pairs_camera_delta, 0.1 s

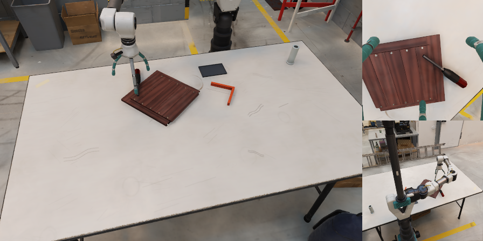R -231 -204 1307, -5 63 78, -27 -76 60, 175, tips 0 -96 199, 83 48 199, -84 48 200. Base. Camera 1783, 1 -66 -76

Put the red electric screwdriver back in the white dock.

position x=+0 y=+0 z=+0 thumb thumb_x=+0 thumb_y=+0 thumb_z=+0 index index_x=+0 index_y=+0 index_z=+0 middle middle_x=+0 middle_y=+0 middle_z=+0 | base forward=-19 left=+0 turn_left=+0.0
